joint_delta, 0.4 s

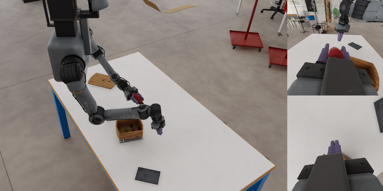R joints 14 0 -1 86 3 -89 34, 551 -242 914, 19 1 -98, -58 -81 -12, 2. L joints 10 38 -62 102 9 10 17, 427 -10 1001, 58 -81 -5, -81 -56 -19, 39. Torso joints 569. Base. Camera 326 -1477 2277, 7 76 -64, 100 -7 3

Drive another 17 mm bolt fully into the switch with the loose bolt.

R552511379467626460679498 L548443485320494770460461
